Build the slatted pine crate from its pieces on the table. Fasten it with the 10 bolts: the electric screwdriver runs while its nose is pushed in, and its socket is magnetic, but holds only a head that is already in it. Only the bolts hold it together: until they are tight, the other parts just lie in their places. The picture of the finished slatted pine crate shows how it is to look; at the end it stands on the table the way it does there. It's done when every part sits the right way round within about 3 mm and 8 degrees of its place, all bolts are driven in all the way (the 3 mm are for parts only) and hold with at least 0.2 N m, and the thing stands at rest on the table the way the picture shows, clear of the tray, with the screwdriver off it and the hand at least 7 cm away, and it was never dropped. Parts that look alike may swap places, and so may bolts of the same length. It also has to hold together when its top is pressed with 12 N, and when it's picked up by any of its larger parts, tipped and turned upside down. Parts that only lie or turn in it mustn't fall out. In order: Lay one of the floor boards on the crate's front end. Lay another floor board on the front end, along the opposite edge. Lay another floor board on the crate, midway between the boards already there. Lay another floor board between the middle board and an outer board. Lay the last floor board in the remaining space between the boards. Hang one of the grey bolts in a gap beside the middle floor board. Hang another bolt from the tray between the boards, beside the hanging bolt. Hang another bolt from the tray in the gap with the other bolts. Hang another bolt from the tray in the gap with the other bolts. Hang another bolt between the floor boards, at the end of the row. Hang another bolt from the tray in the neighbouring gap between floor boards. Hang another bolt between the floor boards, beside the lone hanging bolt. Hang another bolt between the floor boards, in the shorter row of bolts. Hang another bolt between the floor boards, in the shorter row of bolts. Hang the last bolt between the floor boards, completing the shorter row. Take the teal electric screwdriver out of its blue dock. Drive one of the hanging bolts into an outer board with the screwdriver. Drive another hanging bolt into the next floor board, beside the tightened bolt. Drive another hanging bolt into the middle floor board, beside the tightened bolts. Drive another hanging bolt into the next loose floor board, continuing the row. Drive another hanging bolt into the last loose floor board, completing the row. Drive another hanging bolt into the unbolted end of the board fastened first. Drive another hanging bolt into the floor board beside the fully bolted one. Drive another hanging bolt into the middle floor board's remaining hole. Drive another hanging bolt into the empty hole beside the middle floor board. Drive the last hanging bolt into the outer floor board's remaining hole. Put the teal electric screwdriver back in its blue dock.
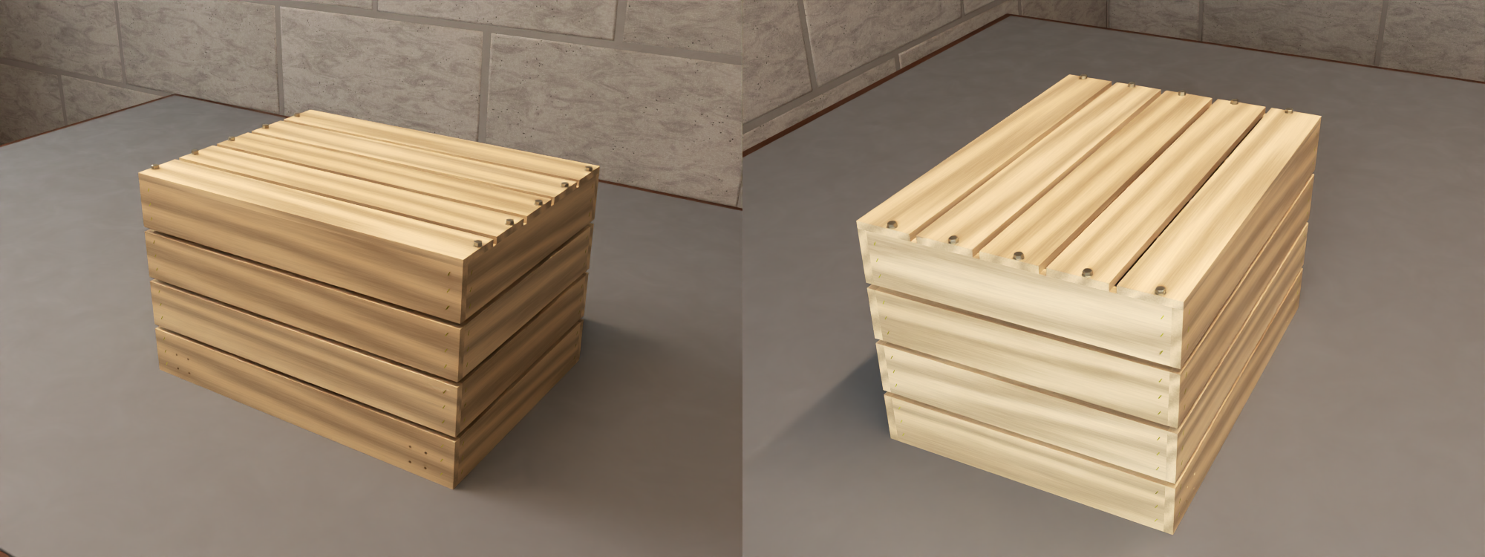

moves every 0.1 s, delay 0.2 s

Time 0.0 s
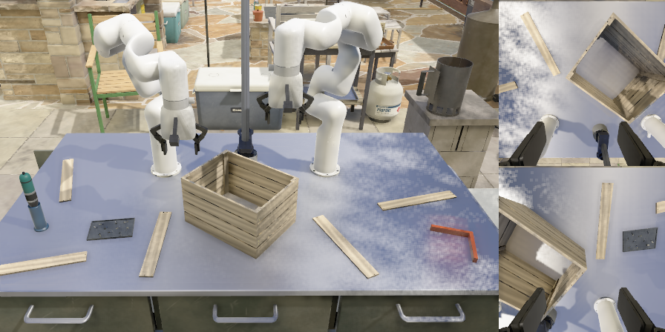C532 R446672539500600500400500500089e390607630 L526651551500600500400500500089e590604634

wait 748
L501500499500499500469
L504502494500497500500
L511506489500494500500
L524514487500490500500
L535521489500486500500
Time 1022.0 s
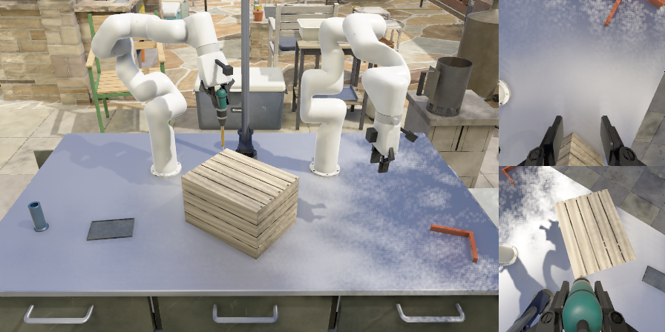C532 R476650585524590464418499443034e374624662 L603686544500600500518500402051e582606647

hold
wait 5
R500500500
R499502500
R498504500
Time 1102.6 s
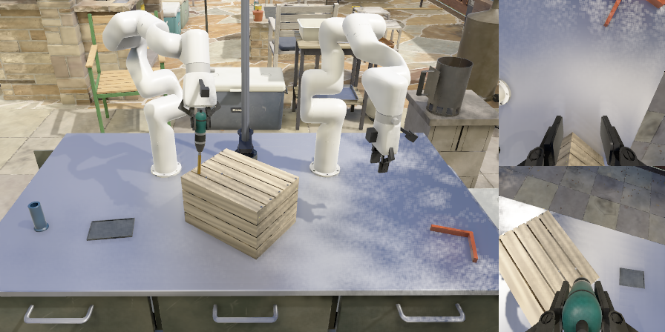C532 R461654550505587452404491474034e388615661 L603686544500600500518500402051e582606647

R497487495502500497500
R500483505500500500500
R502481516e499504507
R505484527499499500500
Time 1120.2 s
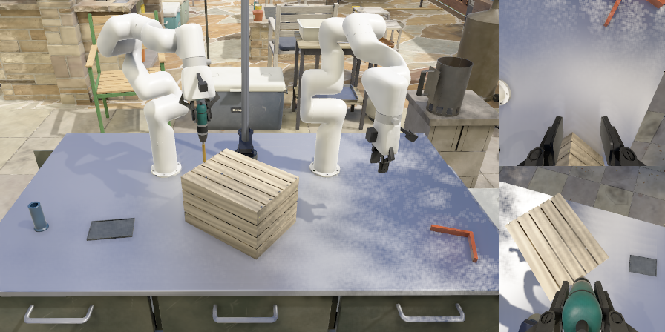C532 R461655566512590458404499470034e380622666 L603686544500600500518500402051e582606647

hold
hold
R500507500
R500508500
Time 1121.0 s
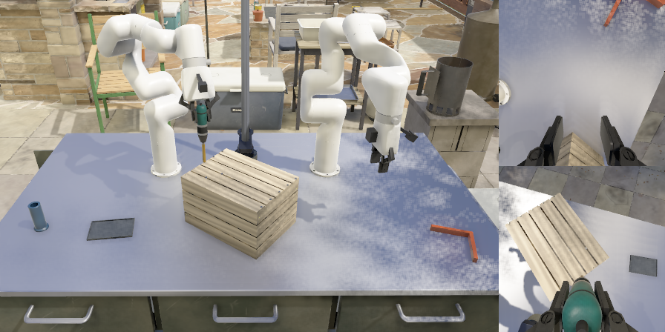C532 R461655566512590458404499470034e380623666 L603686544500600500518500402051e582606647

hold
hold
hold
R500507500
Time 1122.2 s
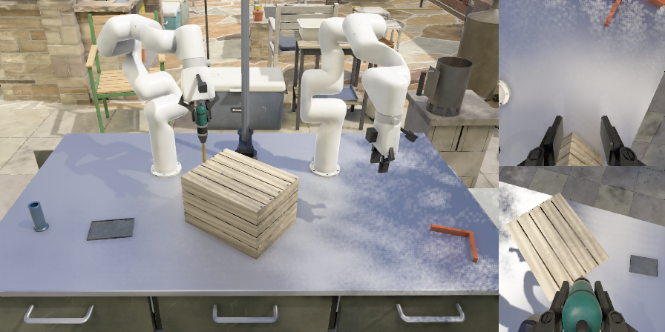C532 R461656566513590458404500470034e380623666 L603686544500600500518500402051e582606647

hold
hold
hold
hold
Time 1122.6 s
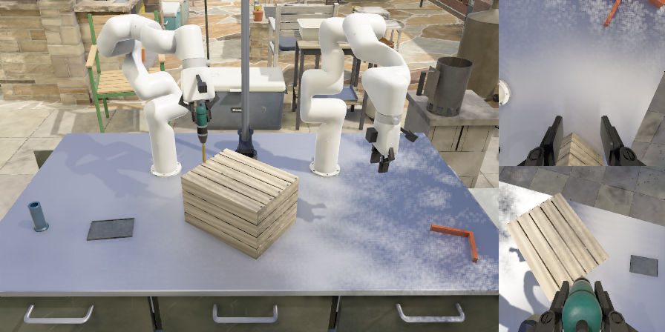C532 R461656566513590458405500470034e380623666 L603686544500600500518500402051e582606647

hold
hold
hold
R500507500
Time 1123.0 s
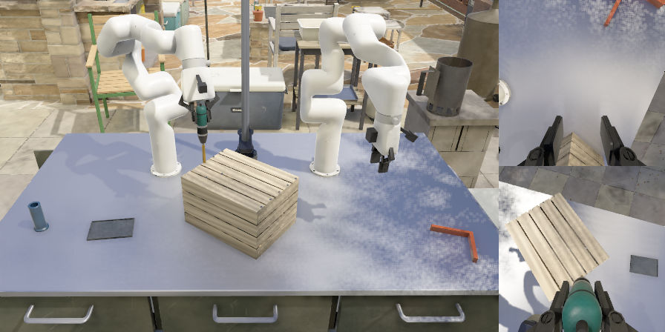C532 R461656566513590458405500470034e380623666 L603686544500600500518500402051e582606647

R500508500
hold
hold
hold
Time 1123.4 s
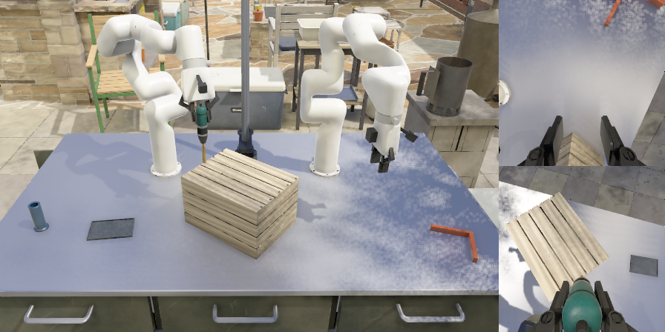C532 R461656566513590458404500470034e380623666 L603686544500600500518500402051e582606647

hold
hold
hold
hold
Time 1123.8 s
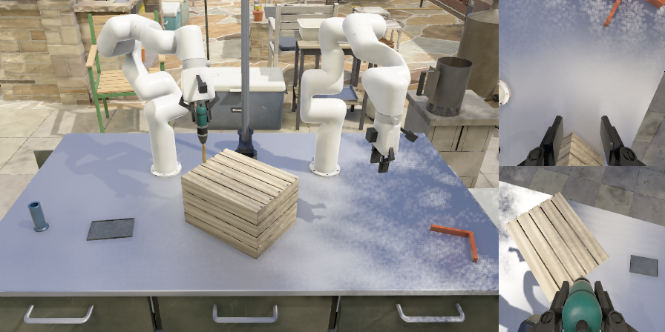C532 R461656566513590458405500470034e380623666 L603686544500600500518500402051e582606647

R499503500
R499499500e503499502
R499498500
R500498500
R499497500
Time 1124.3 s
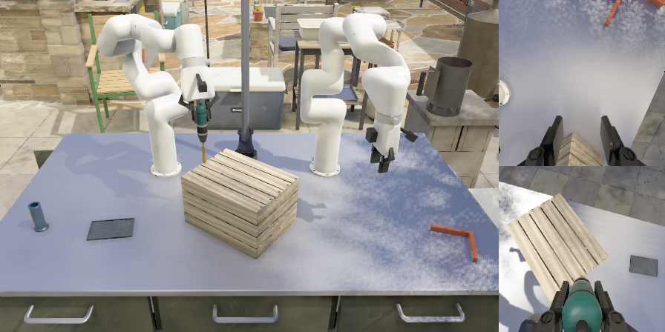C532 R461655566513590458405500470034e380623667 L603686544500600500518500402051e582606647

R499496500
R499495501
R500493501
R500491501
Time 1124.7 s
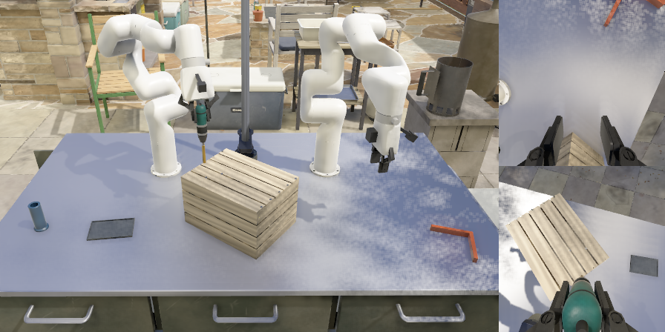C532 R460655566513590459404500470033e380623667 L603686544500600500518500402051e582606647

R501493500
R501492500
R501488498
R502483487
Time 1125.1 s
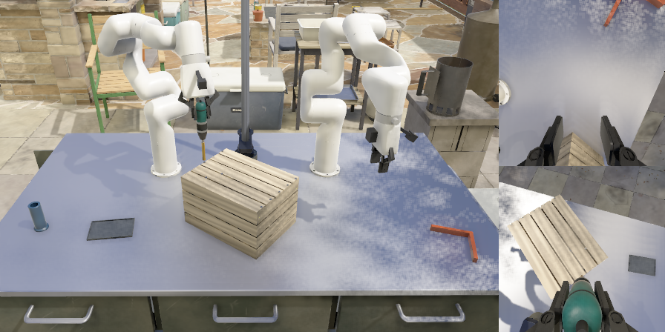C532 R461652566512590459404500470034e381622666 L603686544500600500518500402051e582606647

R503479473500501500500
R505483461501502500500
R507491454500502500500
R506505459500502500500
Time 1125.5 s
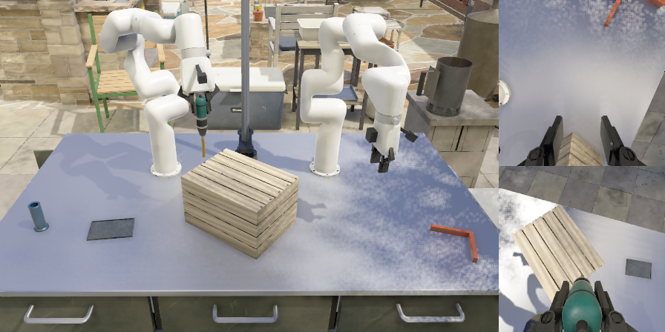C532 R462645558512590459404500471034e384618662 L603686544500600500518500402051e582606647

R503511471
R501512485
R501507496
R501503500
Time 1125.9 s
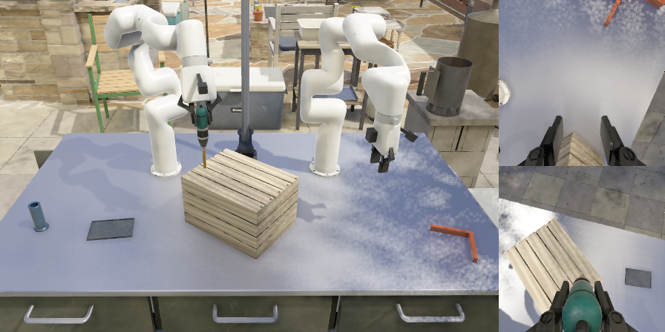C532 R463647542511591460404500474034e393610652 L603686544500600500517500402051e582606647

hold
hold
hold
hold
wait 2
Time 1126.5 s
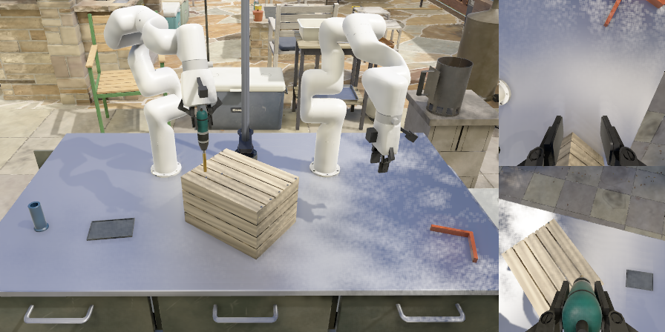C532 R464649542511590459404500473033e393610651 L603686544500600500518500402051e582606647

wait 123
R500500500
R498504497502500498500
R495508494505500496500
R493509492506500496500
R494508492505500496500
R496506494504500497500
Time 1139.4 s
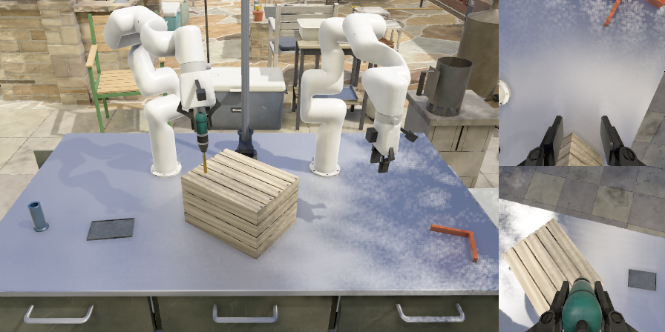C532 R463651541514592462404503474033e393609650 L603686544500600500518500402051e582606647

R498504497
R501502500
R500503500
R500502500
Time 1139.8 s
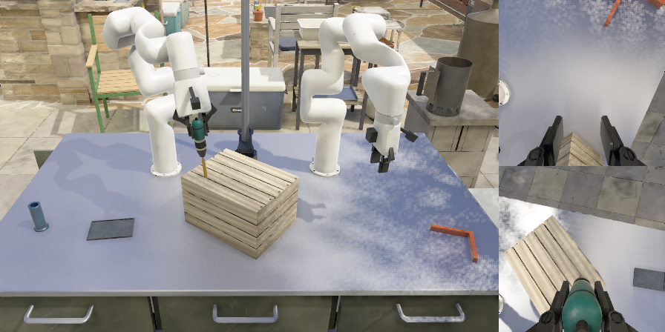C532 R461654538518593467404509474033e393609648 L603686544500600500518500402051e582606647

hold
R500500501
hold
hold
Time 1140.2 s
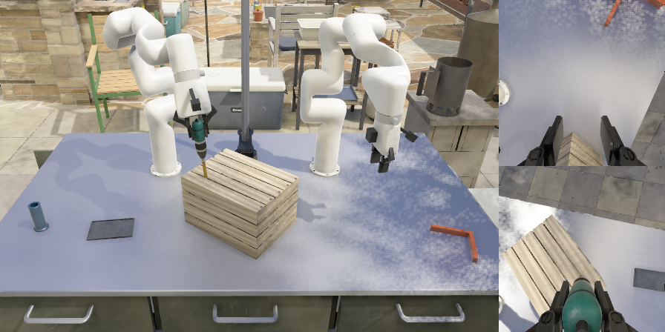C532 R461655538518593467404509474033e393609648 L603686544500600500518500402051e582606647

R500500500
hold
hold
hold
hold
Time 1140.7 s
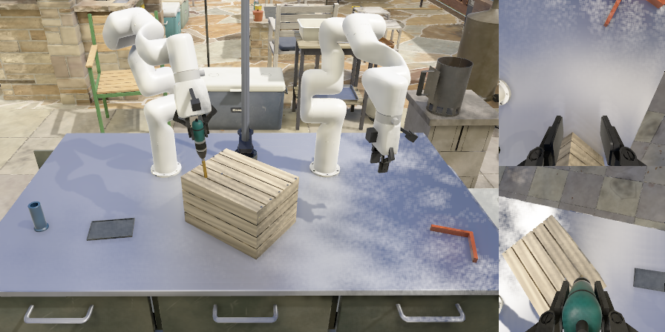C532 R461655538518593467404509474033e393609648 L603686544500600500518500402051e582606647

hold
hold
hold
hold
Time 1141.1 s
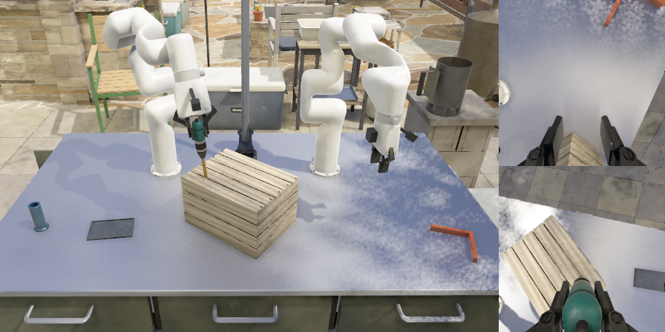C532 R461655538517593467404509474033e393609648 L603686544500600500518500402051e582606647

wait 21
R501500501
R501501501
hold
R500502499501500499500
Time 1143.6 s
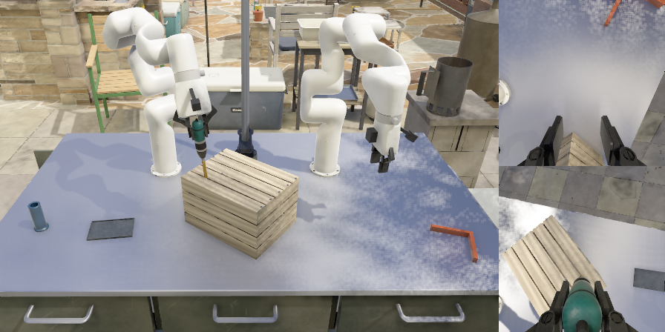C532 R461655538517593467404508474033e393609648 L603686544500600500518500402051e582606647

R498504498502500498500
R497506497503500497500
R497507497503500497500
R498507497503500498500
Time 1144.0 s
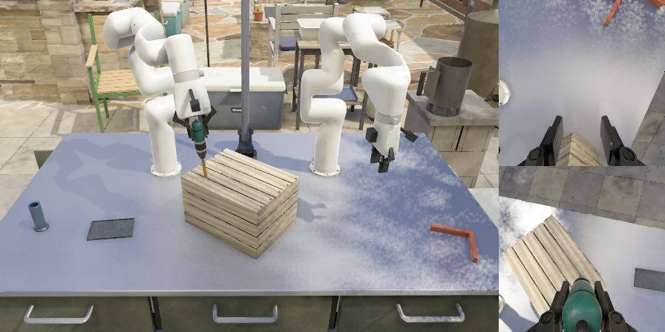C532 R461655538519593468404510474033e393609648 L603686544500600500518500402051e582606647

R498507496504501498500
R497506496504500497500
R496505495504500497500
R497506495504500498500
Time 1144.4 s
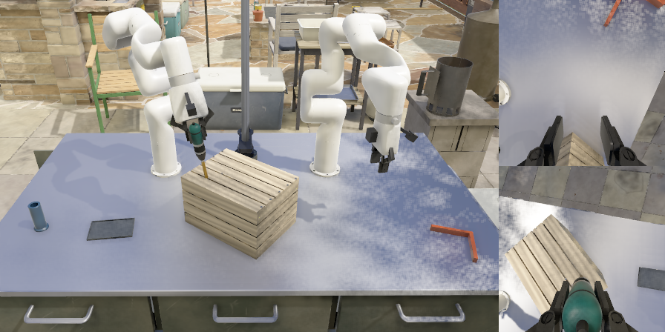C532 R459656536522593472404515475033e394608646 L603686544500600500518500402051e582606647

R497506496505500498500
R495505497505500498500
R496506497505500498500
R498506497504500498500
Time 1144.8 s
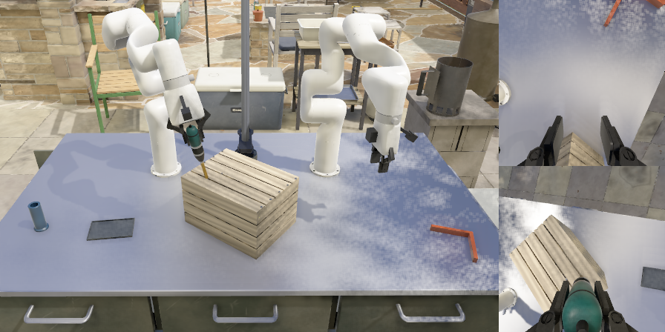C532 R458657534526594477405521476033e394607644 L603686544500600500518500402051e582606647

R500503501501500500500
R503498505497500503500
R507495510494499506500
R509493512492500507500
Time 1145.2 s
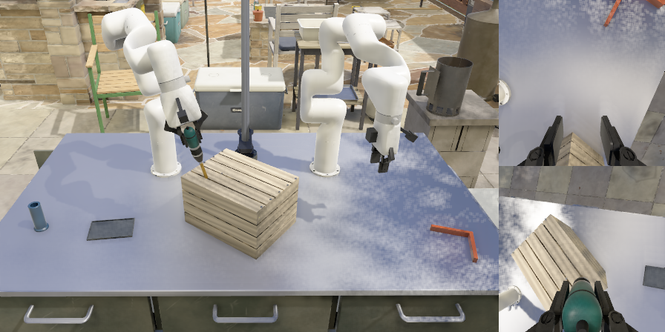C532 R457657533528594479405522477033e395607642 L603686544500600500518500402051e582606647

R510491514491500507500
R510489514491500507500
R510489514491500506500
R510491513492500506500
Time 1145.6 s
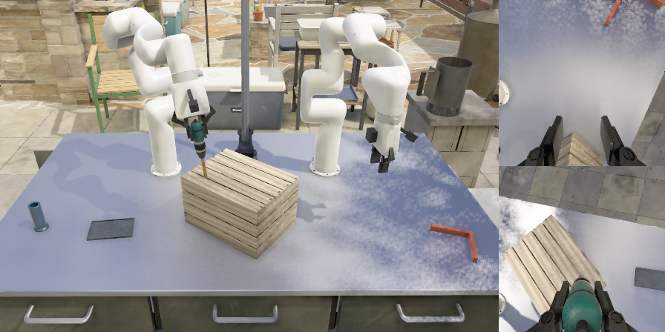C532 R461654538517593467404509474033e393608647 L603686544500600500518500402051e582606647

R506490508495500504500
R501487504
R494483506
R489482514
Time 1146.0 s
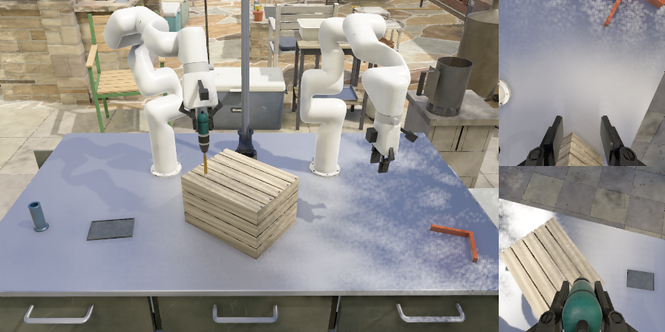C532 R464650543510590458403499474033e393610652 L603686544500600500518500402051e582606647

R482486523
R478495528e483518526
R481506524
R487511517
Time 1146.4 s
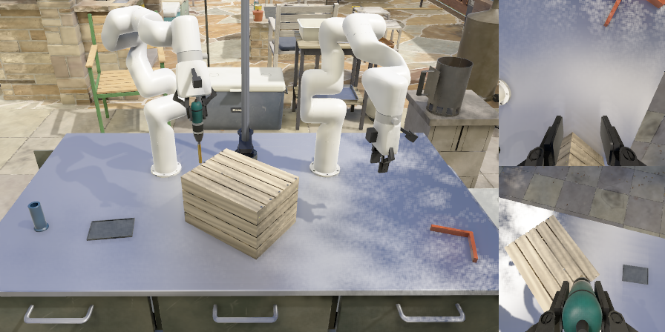C532 R458645550511590458404500474033e389613657 L603686544500600500518500402051e582606647

R494512508
R498507502
hold
hold
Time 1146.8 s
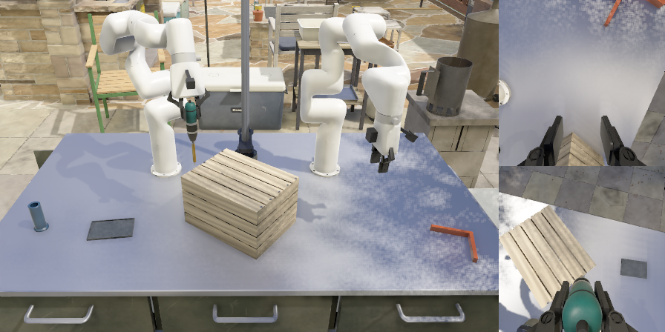C532 R454649556511590458403500474033e384619664 L603686544500600500518500402051e582606647

hold
hold
hold
hold
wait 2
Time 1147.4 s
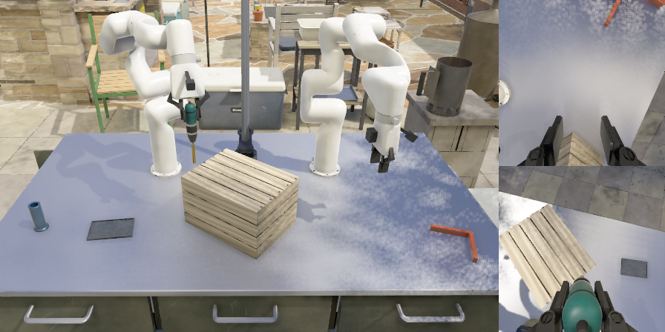C532 R453649556511590459403500474033e384619664 L603686544500600500517500402051e582606647

hold
hold
hold
hold
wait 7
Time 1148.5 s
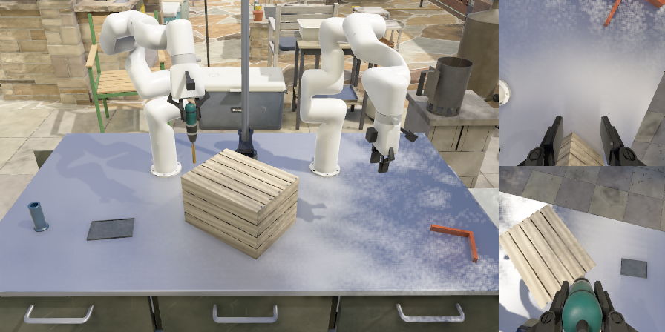C532 R453649556511590459403500474033e384619664 L603686544500600500518500402051e582606647

hold
hold
hold
hold
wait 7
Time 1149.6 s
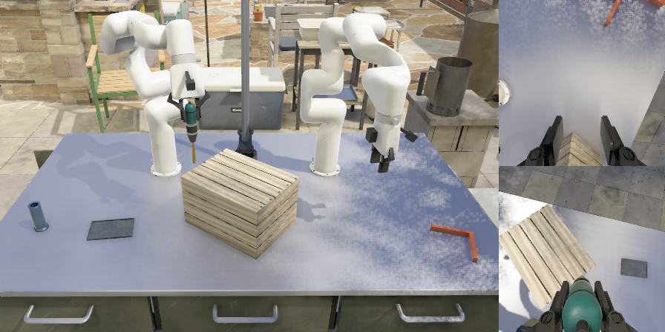C532 R453649556511590459403500474033e384619664 L603686544500600500518500402051e582606647

hold
hold
hold
hold
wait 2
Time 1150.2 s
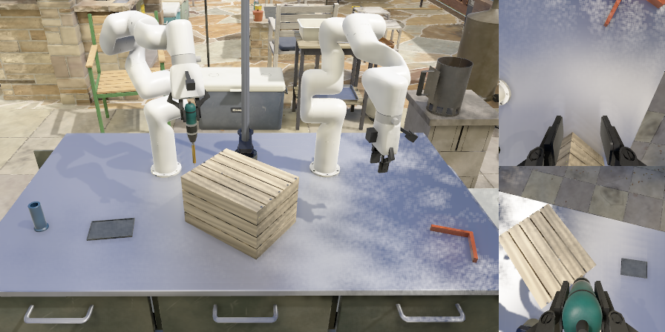C532 R453649556511590459403500474033e384619664 L603686544500600500518500402051e582606647

hold
hold
hold
hold
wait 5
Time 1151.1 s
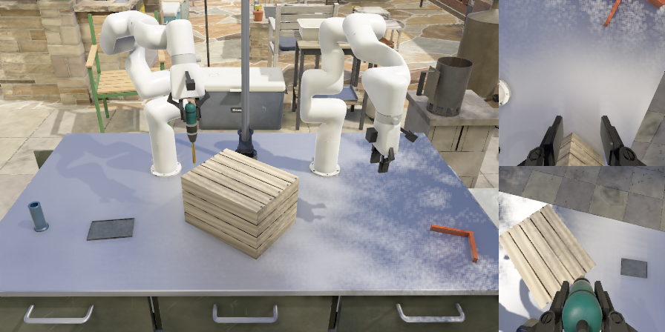C532 R453649556511590459403500474033e384619664 L603686544500600500518500402051e582606647

hold
hold
hold
hold
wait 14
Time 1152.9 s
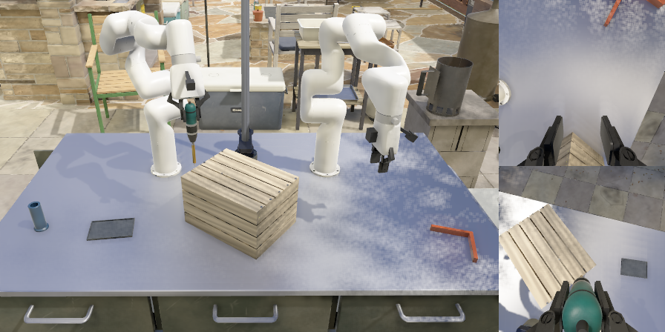C532 R453649556511590459403500474033e384619664 L603686544500600500518500402051e582606647

hold
hold
hold
hold
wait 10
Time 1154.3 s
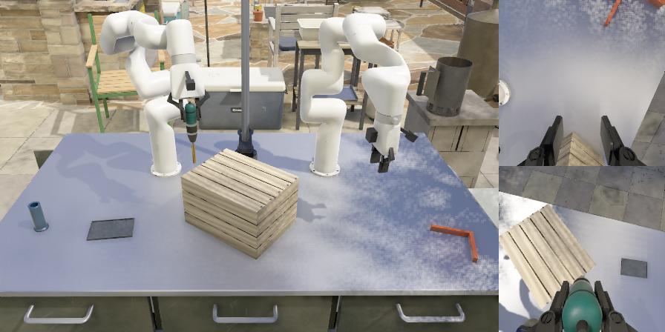C532 R453649556511590459403500474033e384619664 L603686544500600500518500402051e582606647

hold
hold
hold
hold
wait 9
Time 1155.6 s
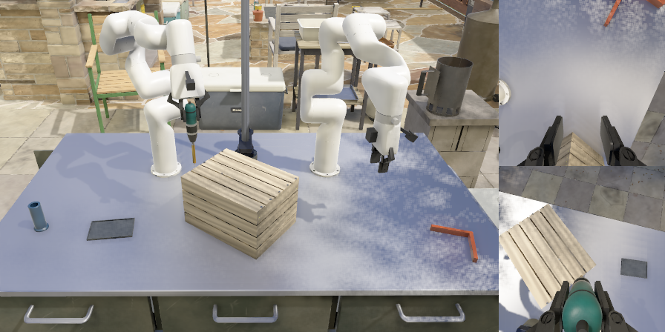C532 R453649556511590459403500474033e384619664 L603686544500600500518500402051e582606647

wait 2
R500501501
R499503501
R499503500
R500502499
R500502500
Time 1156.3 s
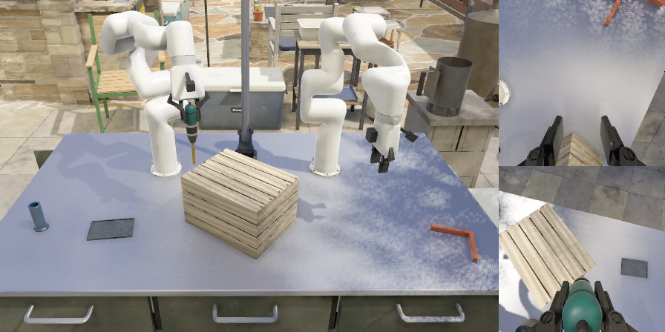C532 R453651556511590459403499474033e384620664 L603686544500600500518500402051e582606647

R500502500
R500501500
R500501499
hold
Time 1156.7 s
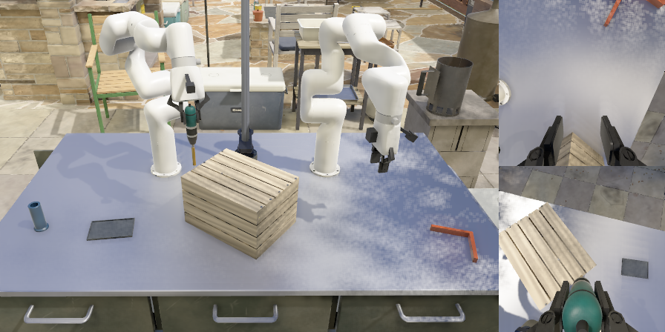C532 R453652556511590458403500474033e383620665 L603686544500600500518500402051e582606647

R501499501
R501499502
R500499502
R498499501
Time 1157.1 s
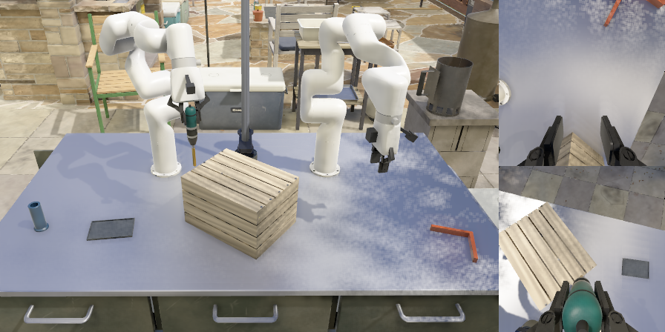C532 R454652556511590459403500474033e383620664 L603686544500600500518500402051e582606647

R497499499
R499500499
hold
R501500500
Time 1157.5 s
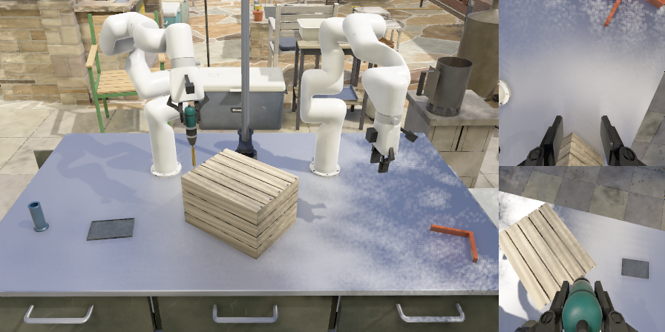C532 R453652556511590459403500474033e383620665 L603686544500600500518500402051e582606647

R500501500
hold
hold
hold
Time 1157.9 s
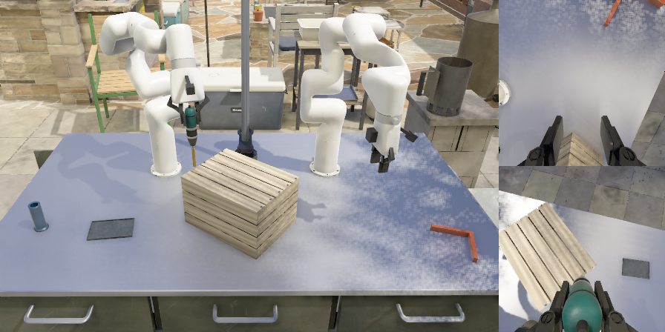C532 R453653556511590459403500474033e383620665 L603686544500600500518500402051e582606647

hold
hold
R500499500
hold
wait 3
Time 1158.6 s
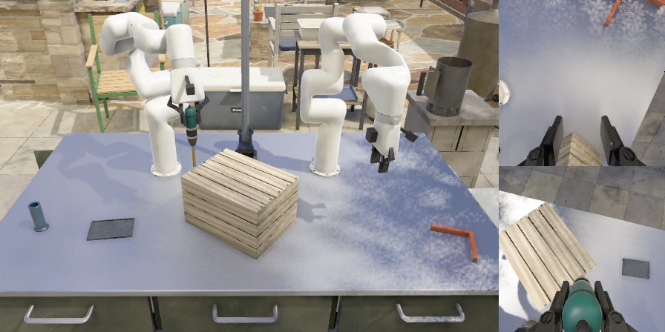C532 R453653556511590459403500474033e383620665 L603686544500600500518500402051e582606647

hold
hold
hold
hold
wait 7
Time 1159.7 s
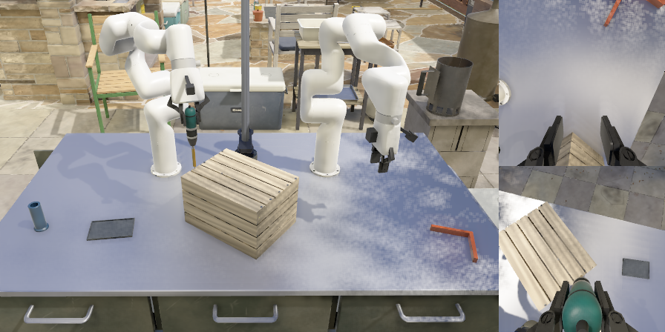C532 R453653556511590459403500474033e383620665 L603686544500600500518500402051e582606647

hold
hold
hold
hold
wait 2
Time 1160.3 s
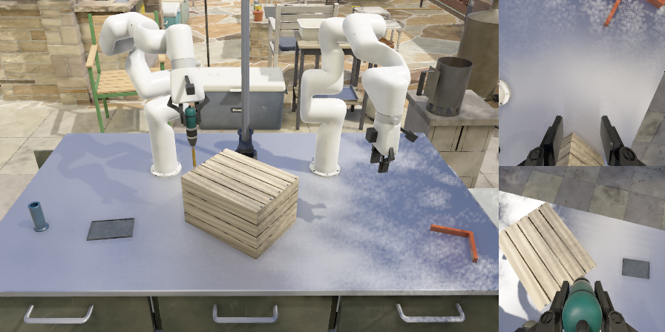C532 R453653556511590459403500474033e383620665 L603686544500600500518500402051e582606647

hold
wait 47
R500501501
R500503501
R501505501
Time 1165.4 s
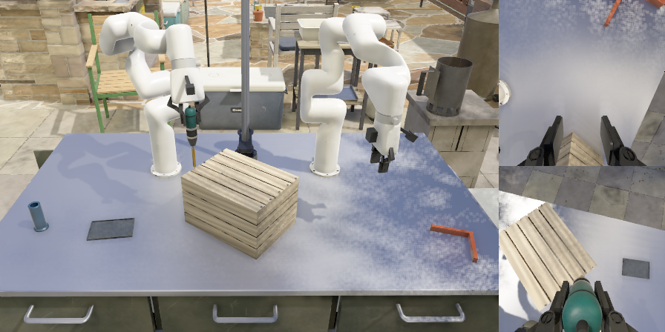C532 R453653556511590459403500474033e383620665 L603686544500600500518500402051e582606647

R501505501
R500508501
R500510500
hold
